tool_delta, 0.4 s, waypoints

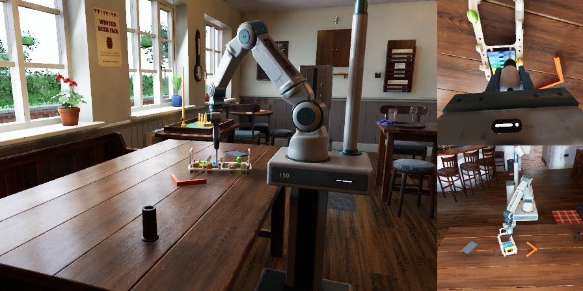R -10 269 1574, 0 100 0, -4 0 -100, 34. Base. Camera 444, 0 19 98, 100 0 0

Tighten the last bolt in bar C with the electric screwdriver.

R501501503500500500466 B500500500
